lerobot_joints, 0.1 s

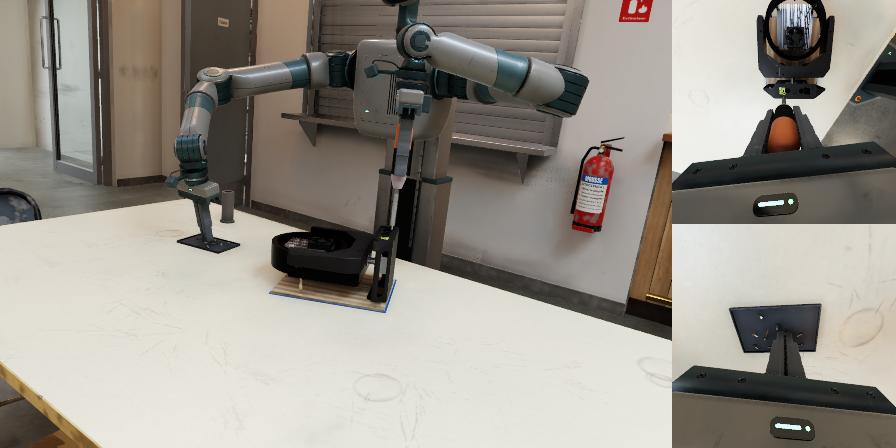R joints 79 30 -109 72 -82 72 43, 631 -231 17, -23 2 -97, -4 -100 -1, 2. L joints 84 54 -73 103 -90 102 -8, 595 343 302, 0 -2 -100, -83 -55 1, 35. Torso joints 756. Base. Camera 1597 917 475, -78 -57 -26, -60 79 8
{"right_j1.pos": 78.6, "right_j2.pos": 29.6, "right_j3.pos": -109.1, "right_j4.pos": 72.1, "right_j5.pos": -82.3, "right_j6.pos": 72.3, "right_j7.pos": 43.1, "right_grip.pos": 1, "left_j1.pos": 84.2, "left_j2.pos": 54.4, "left_j3.pos": -73.5, "left_j4.pos": 103.2, "left_j5.pos": -90.4, "left_j6.pos": 101.7, "left_j7.pos": -8.1, "left_grip.pos": 28, "t1.pos": 755.8, "forward.pos": 0.0, "left.pos": 0.0, "turn_left.pos": 0.0}

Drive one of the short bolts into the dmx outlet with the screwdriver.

{"right_j1.pos": 78.5, "right_j2.pos": 29.6, "right_j3.pos": -109.1, "right_j4.pos": 72.1, "right_j5.pos": -82.3, "right_j6.pos": 72.3, "right_j7.pos": 43.0, "right_grip.pos": 0, "left_j1.pos": 84.3, "left_j2.pos": 54.4, "left_j3.pos": -73.4, "left_j4.pos": 103.2, "left_j5.pos": -90.3, "left_j6.pos": 101.8, "left_j7.pos": -8.1, "left_grip.pos": 20, "t1.pos": 755.9, "forward.pos": 0.0, "left.pos": 0.0, "turn_left.pos": 0.0}
